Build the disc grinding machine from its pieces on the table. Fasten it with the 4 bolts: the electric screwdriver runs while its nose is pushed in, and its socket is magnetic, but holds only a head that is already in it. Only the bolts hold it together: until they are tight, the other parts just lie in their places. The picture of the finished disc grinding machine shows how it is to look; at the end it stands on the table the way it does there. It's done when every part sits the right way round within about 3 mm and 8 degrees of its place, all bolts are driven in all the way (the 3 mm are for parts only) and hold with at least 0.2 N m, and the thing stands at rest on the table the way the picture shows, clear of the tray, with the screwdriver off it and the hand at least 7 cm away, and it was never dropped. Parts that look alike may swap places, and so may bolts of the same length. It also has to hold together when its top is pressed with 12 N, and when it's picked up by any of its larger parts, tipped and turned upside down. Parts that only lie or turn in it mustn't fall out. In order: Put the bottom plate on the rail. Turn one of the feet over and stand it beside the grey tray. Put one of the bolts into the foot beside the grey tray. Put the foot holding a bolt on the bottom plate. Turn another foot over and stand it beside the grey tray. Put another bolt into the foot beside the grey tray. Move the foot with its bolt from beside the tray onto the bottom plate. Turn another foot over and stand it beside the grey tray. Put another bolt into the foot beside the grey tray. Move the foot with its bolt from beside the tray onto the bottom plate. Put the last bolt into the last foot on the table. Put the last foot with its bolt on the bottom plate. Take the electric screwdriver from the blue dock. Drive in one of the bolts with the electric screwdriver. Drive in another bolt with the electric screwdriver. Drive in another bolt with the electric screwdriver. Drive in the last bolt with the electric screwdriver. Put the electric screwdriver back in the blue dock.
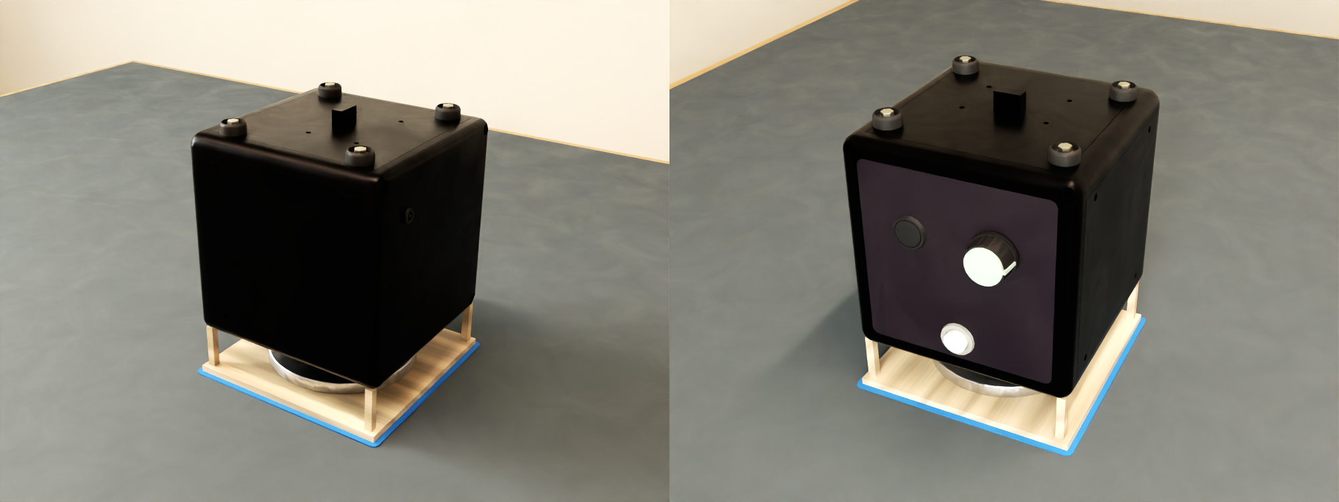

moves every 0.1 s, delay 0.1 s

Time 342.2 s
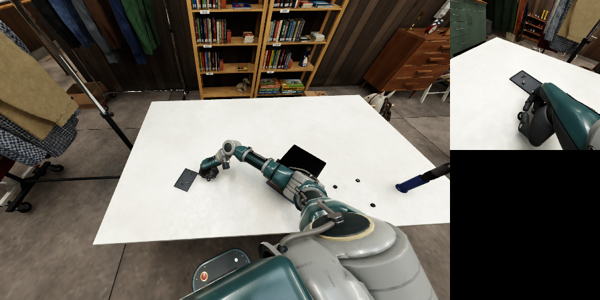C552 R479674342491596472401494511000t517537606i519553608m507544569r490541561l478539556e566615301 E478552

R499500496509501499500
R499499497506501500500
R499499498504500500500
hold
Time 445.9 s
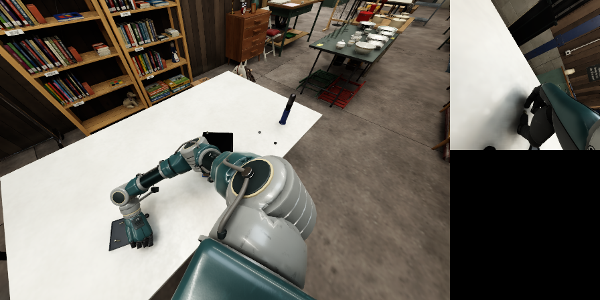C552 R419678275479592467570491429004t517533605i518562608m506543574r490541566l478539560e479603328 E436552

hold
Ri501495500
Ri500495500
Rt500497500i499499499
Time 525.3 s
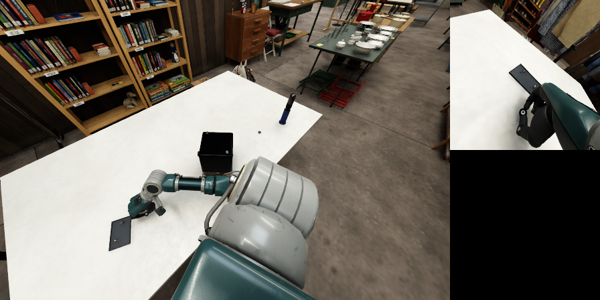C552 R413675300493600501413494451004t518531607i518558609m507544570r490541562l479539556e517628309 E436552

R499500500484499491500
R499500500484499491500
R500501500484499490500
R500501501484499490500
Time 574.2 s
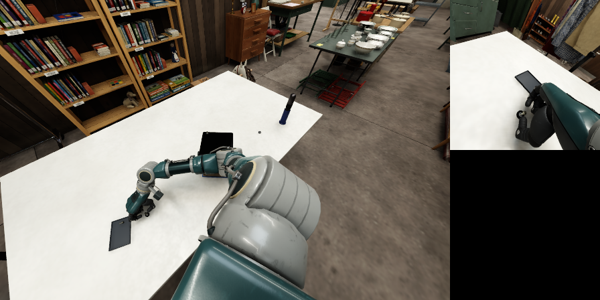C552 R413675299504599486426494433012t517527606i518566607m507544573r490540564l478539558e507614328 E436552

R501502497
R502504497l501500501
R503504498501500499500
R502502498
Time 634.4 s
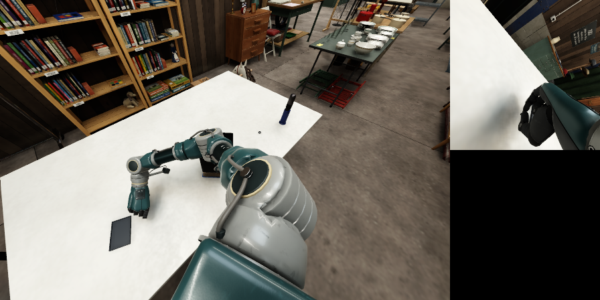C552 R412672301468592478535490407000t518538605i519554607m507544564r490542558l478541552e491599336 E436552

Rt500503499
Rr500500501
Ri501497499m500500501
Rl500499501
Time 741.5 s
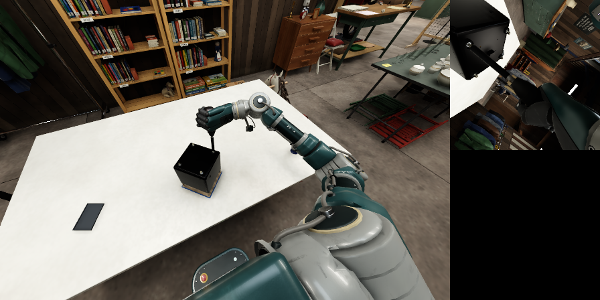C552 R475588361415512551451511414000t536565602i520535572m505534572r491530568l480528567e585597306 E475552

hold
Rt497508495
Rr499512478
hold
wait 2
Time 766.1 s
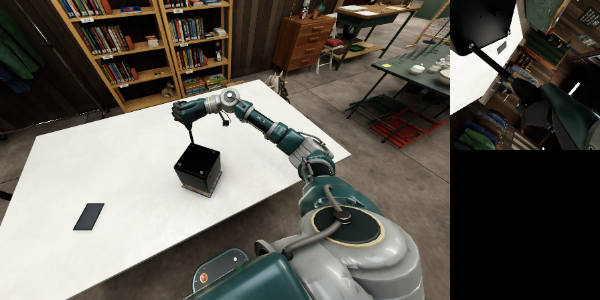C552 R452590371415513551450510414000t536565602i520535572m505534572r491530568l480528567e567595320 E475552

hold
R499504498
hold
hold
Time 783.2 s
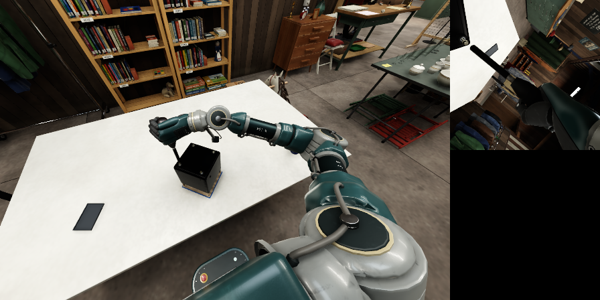C552 R443584344415510552450514415000t537565602i519535572m506534572r491530568l480528566e573586322 E475552

R498503502497500499500i501507482
R498502502497500499500
R497503502497500499500
R497503503497500498500l498510482
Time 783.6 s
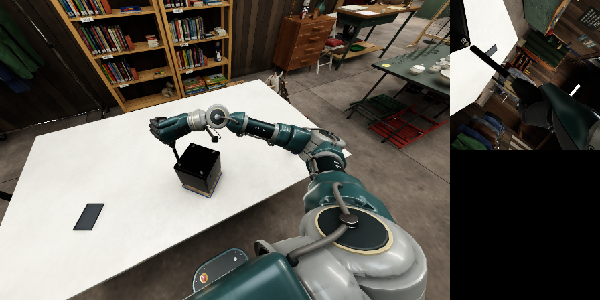C552 R442585345415512551450511414000t537565602i519535572m505534572r491530568l480528566e572587322 E475552

R498503502497500498500
R498502502497500499500
R498503502497500499500r498512480
R498503502497500499500
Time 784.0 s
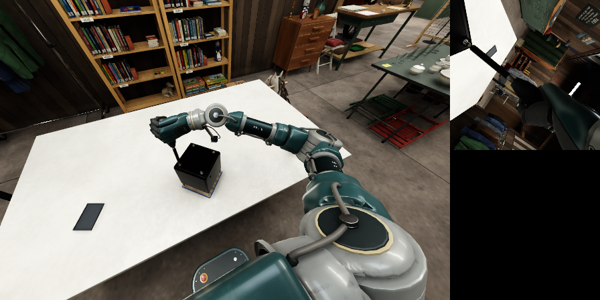C552 R441587347415515551450508414000t537565602i519535572m505534572r491530568l480528566e571588322 E475552

R498503501497500499500
R499502500
R499502499
R500502498
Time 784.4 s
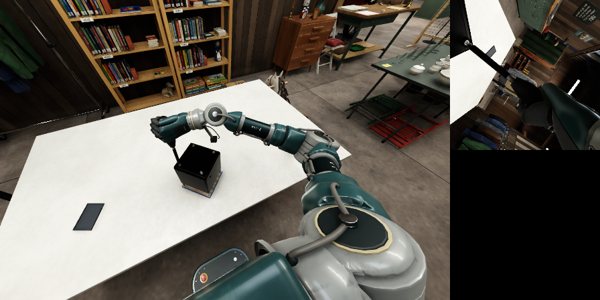C552 R441589348415518550450505414000t537565602i519535572m505534572r491529568l480528566e570589322 E475552

R500502497
R500502497
hold
R499502498
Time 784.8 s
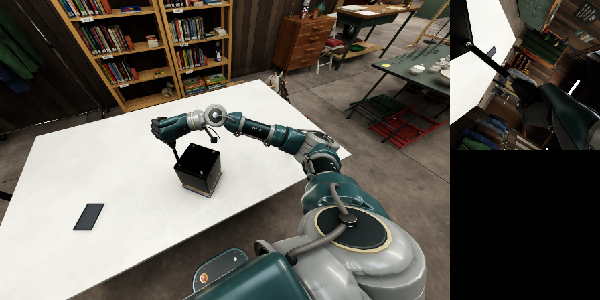C552 R441590348415518550450505414000t536565602i519535572m505534572r491529568l480528566e570589322 E475552

hold
R499502498i502507482l499511481
hold
hold
hold
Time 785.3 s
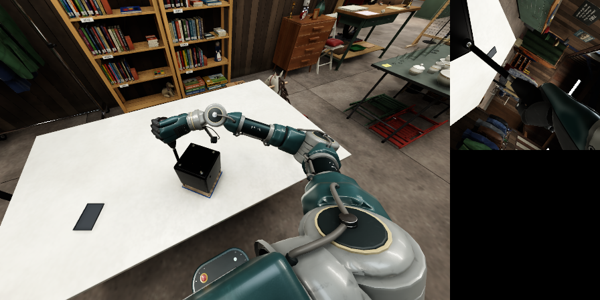C552 R441590348415518550450505413000t537565602i520535572m505534572r491529568l480528566e569589322 E475552

hold
R499502498r499512481l498511481
R499503498
R499504498m500510481
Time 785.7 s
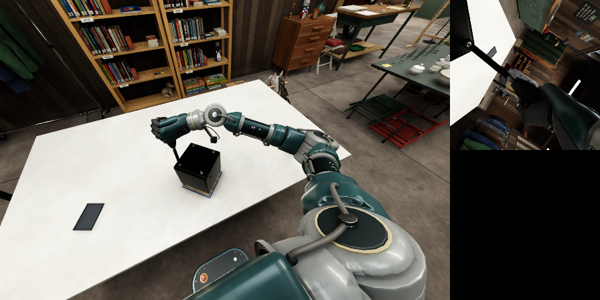C552 R441590348415518550450505413000t537565602i520535572m505534572r491530568l480528566e569589322 E475552

R498504498
hold
R498503498i501507482
R499503499
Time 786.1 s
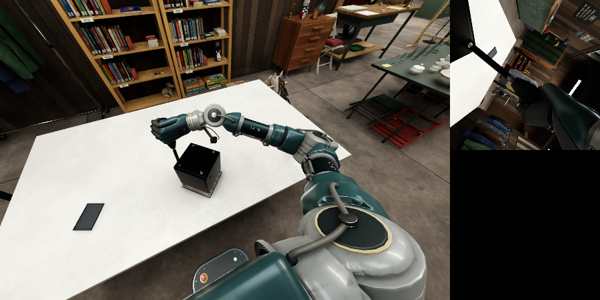C552 R440591348415519550450505413000t537565602i520535572m506534572r491530568l480528566e569589322 E475552

hold
R499503499
R499504499
hold
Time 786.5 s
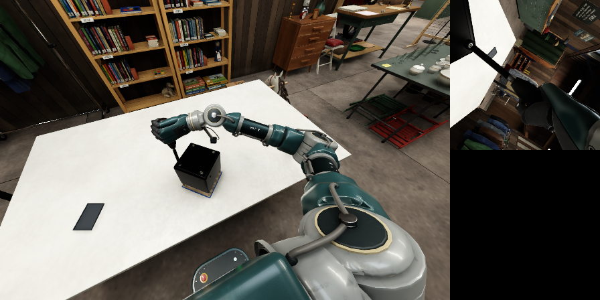C552 R440591349415519550450505413000t537565602i520535572m506534572r491530568l480528566e569590322 E475552

R499503498
R499503498
hold
R499504499r498512481
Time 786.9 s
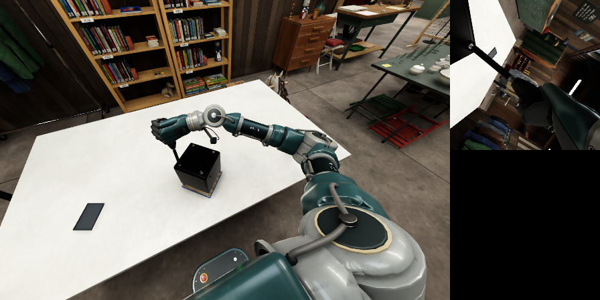C552 R440592349415520550450505413000t537565602i520535572m506534572r491530568l480528566e568590322 E475552

hold
hold
hold
R500503497503500501500
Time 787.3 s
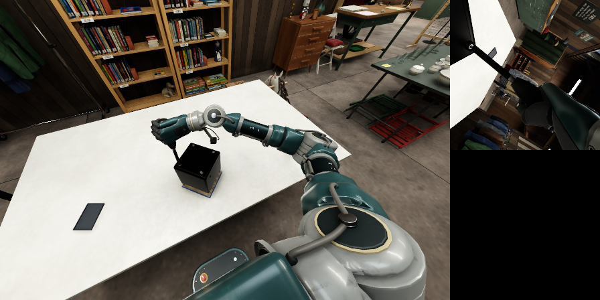C552 R440592349415520550450505413000t537565602i520535572m506534572r491530568l480528566e568590322 E475552

R500502493505500502500m499510482
R501502491507501502500
R501502490507501502500
R501503490506500502500
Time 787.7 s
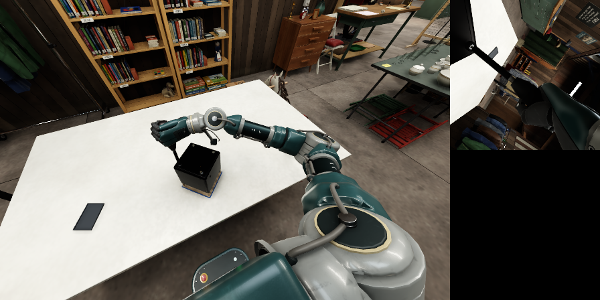C552 R441591346416516551450509414000t537565602i520535572m505534572r491529568l480528566e570590322 E475552

R501503491506500502500
R501503492505500502500
R500504493504500501500
R500504495m500510482
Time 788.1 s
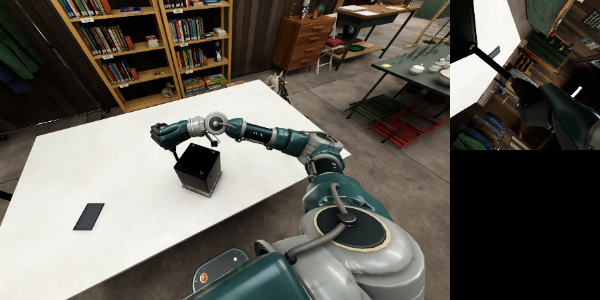C552 R441591344415511552450514415000t537565602i520535572m505534572r491529568l480528566e572589321 E475552

R500504496501500501500
hold
hold
R499504497
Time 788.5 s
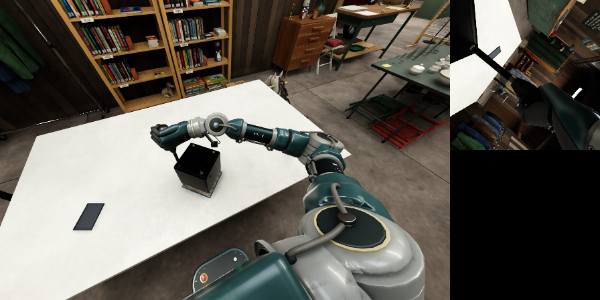C552 R441591343415510552450515415000t537565602i520535572m506534572r491529568l480528566e572589321 E475552

hold
Rt496508496
hold
R499504498
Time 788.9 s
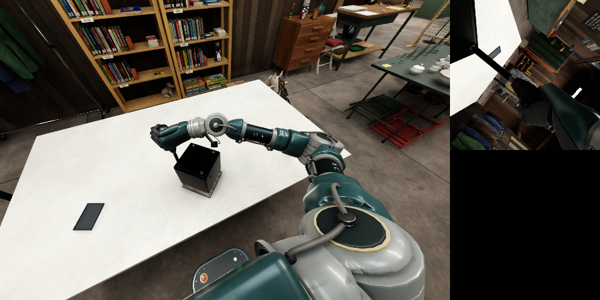C552 R441591343415510552450515415000t536565602i520535572m506534572r491529568l480528566e572589321 E475552

Rt497508495
Rr499512481
R499504497
hold
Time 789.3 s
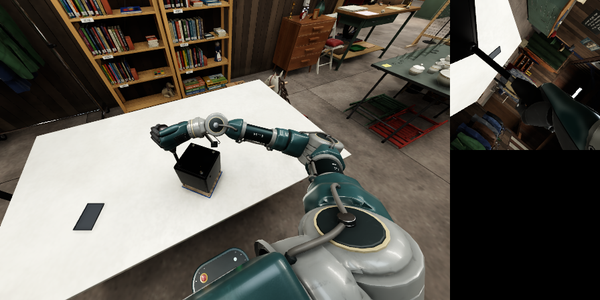C552 R441591343415510552450515415000t536565603i519535572m506534572r491529568l480528566e572589321 E475552

hold
hold
R500504497
hold
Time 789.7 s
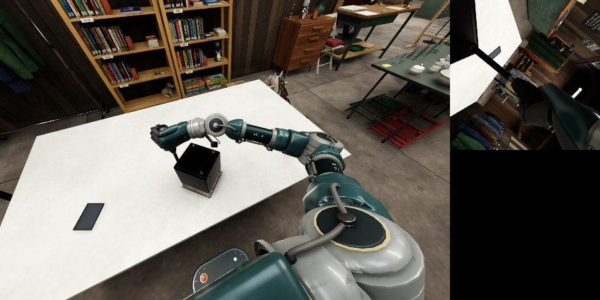C552 R441591343415510552450515415000t536565602i519535572m506534572r491530568l480528566e572589321 E475552

R499504498
R499504498t497508494l498511482
hold
hold
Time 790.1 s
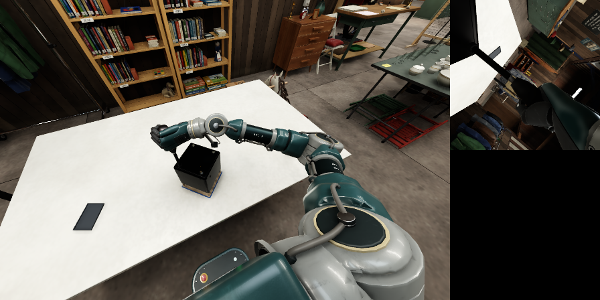C552 R441591343415510552450515415000t536565602i519535572m506534572r491530568l480528566e572590321 E475552

R499504497t498508495
hold
hold
R499504498t498507496
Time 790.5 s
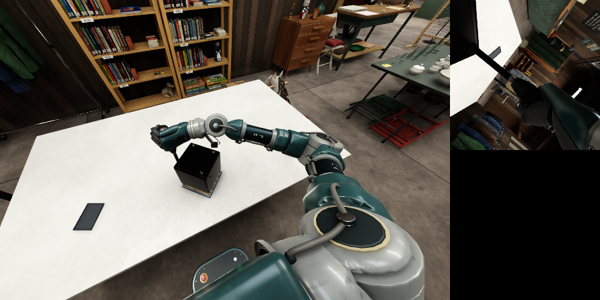C552 R441591343415510552450515415000t536566601i520535572m506534572r491530568l480528566e572590321 E475552

hold
Ri502507482
hold
R500504497
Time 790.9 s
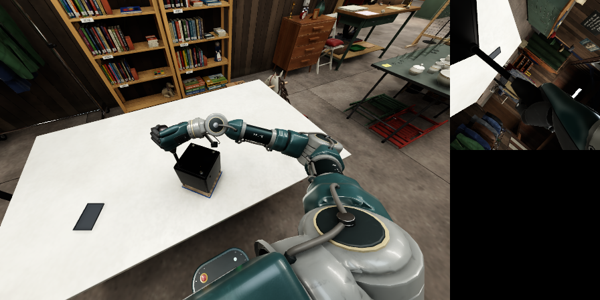C552 R441591343415510551450515415000t537565602i520535572m506534571r491530568l480528566e572590321 E475552

hold
hold
hold
Re502501498
hold
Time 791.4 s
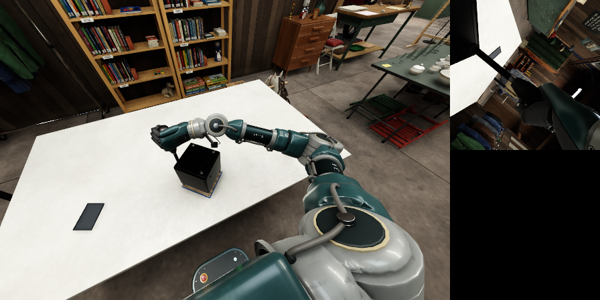C552 R441591343415510552450515415000t537565602i520535572m506534571r491530568l480528566e572590321 E475552

hold
hold
hold
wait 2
R499502497i501507482
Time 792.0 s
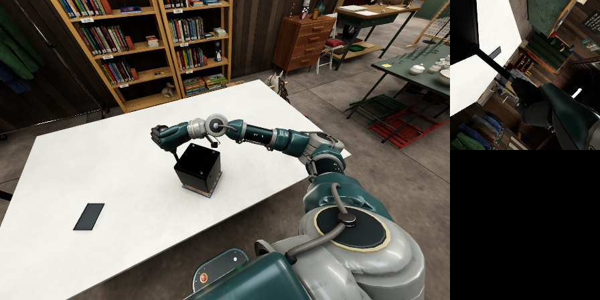C552 R441592343415510552450515415000t537565602i520535572m506534571r491530568l480528566e572589321 E475552

R500498497
R500495496r498512481
R501493496t497507496m499510482
R501488496
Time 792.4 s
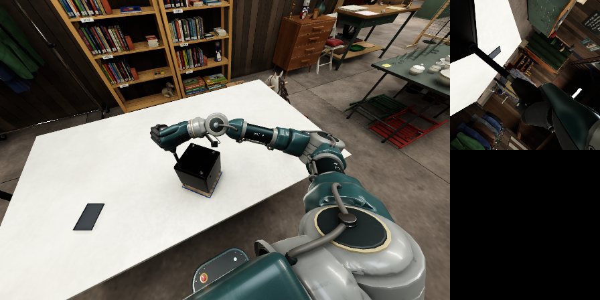C552 R442590343415510552450515415000t537565602i520535572m506534571r491530568l480528566e573588321 E475552

R502482496
R511485493500498499500
R524490488499494499500l498511481
R534494483499491500500
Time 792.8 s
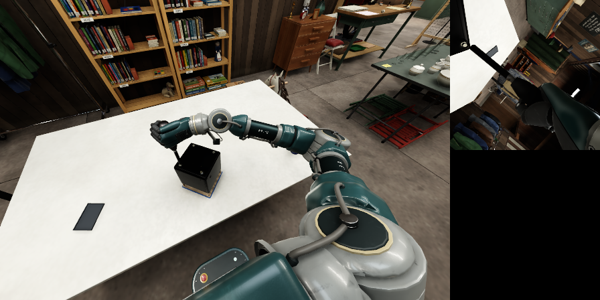C552 R445585341414509550452515414000t537565602i520535572m505534571r491529568l480528566e575586321 E475552

R537495480500490500500
R533496482500491500500
R527497485500492500500
R519499488500494499500
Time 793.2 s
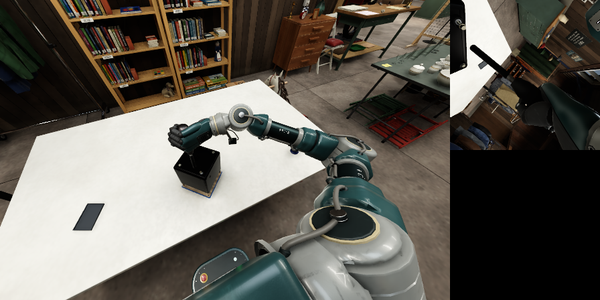C552 R458583334409509540462514409000t537565602i520535572m505534571r491529568l480528566e586586313 E475552

R513500492500496499500
R507500495
Rm500510482
R500500498500499499500
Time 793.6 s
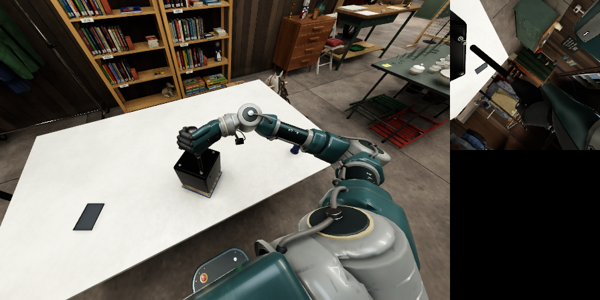C552 R464583331406509534468515407000t537565602i520535572m505534571r491529568l480528566e591584309 E475552

hold
R499499499
hold
hold
hold
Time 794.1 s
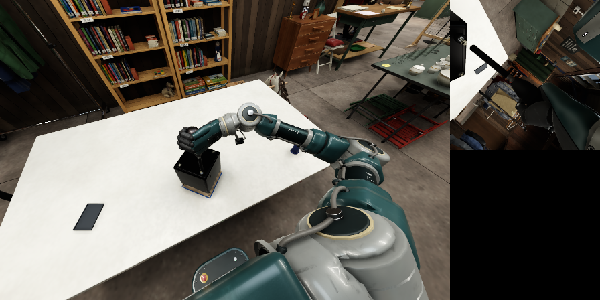C552 R464583331406509533468515406000t537565602i520535572m506534571r491529568l480528566e591584309 E475552

hold
hold
Rl499511481
hold
hold
hold
hold
Rl498511482
hold
hold
Rr499513481
hold
hold
hold
hold
hold
hold
Rt496507496
hold
hold
hold
hold
hold
hold
hold
Rt497507496
Rr498512481
hold
hold
Rt498507496
hold
hold
hold
hold
Rl497510482
Rt497508495
hold
Rm499510482l498511482
hold
hold
Rl498511482
Rr498513482
hold
hold
hold
hold
Ri502508483
Rl499511482
hold
hold
Rm500510483
Rl498511482
Rr499513482
hold
hold
hold
hold
hold
hold
hold
Ri501508483
hold
hold
hold
hold
hold
Rr498512482
hold
Rt497507495
hold
hold
hold
hold
hold
hold
hold
Rt498506497
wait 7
Rt497506496
hold
Ri502507482
hold
Rt497506497
hold
hold
hold
hold
hold
hold
Rl497511483
hold
hold
R499500498m499510482
R497501499l498510482
R496502500499500498500
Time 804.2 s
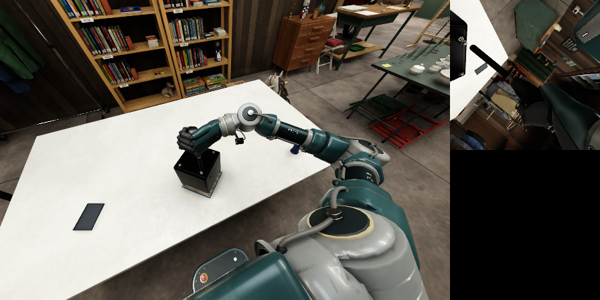C552 R464583331406509533468515406000t537565602i520535572m505534571r491529568l480529566e591584309 E475552

R495502500499500497500
R495503500499500497500
R495503500499500497500
R496502500498500497500i501508483
